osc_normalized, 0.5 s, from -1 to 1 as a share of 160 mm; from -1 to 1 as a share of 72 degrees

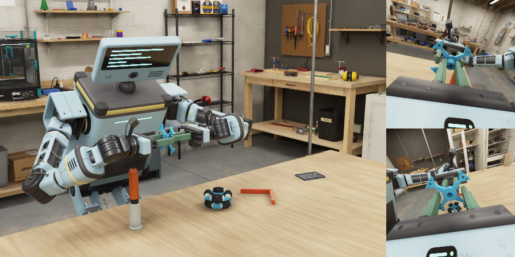R 519 -72 319, 0 100 0, 100 0 -1, 50. L 518 -44 319, -3 -100 0, -100 3 1, 19. Base. Camera 1826 -922 707, -78 58 -22, 60 80 -1

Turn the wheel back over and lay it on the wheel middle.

[0.000, -0.283, 0.001, 0.000, 0.000, 0.000, 0.10, 0.000, 0.000, 0.000, 0.000, 0.000, 0.000, 1.00, 0.000, 0.000, 0.000]
